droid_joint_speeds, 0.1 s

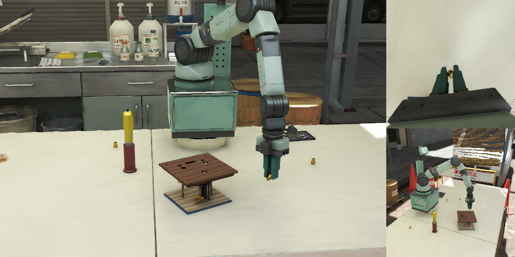R joints -33 55 -11 102 20 21 57, 454 177 56, 7 0 -100, 75 66 5, 16. Camera 1838 -210 707, -94 9 -33, 9 100 1

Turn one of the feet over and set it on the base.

[1.36, -0.33, 0.88, 0.35, 0.35, 0.27, -0.77, 1.00]
